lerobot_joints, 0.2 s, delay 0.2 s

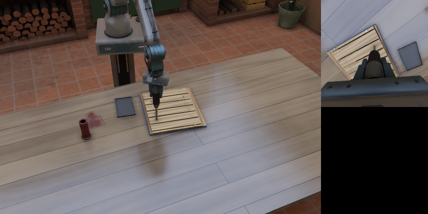R joints -19 45 -3 93 3 43 32, 598 162 182, 0 0 -100, -30 -95 0, 34. Torso joints 604. Base. Camera 1711 56 1097, -74 8 -66, 12 99 0
{"j1.pos": -18.8, "j2.pos": 44.8, "j3.pos": -2.9, "j4.pos": 92.5, "j5.pos": 3.0, "j6.pos": 42.6, "j7.pos": 32.0, "grip.pos": 31, "t1.pos": 603.8, "forward.pos": 0.0, "left.pos": 0.0, "turn_left.pos": 0.0}

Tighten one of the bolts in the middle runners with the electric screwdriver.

{"j1.pos": -19.6, "j2.pos": 39.9, "j3.pos": -3.0, "j4.pos": 99.8, "j5.pos": 3.0, "j6.pos": 40.6, "j7.pos": 32.5, "grip.pos": 22, "t1.pos": 604.3, "forward.pos": 0.0, "left.pos": 0.0, "turn_left.pos": 0.0}
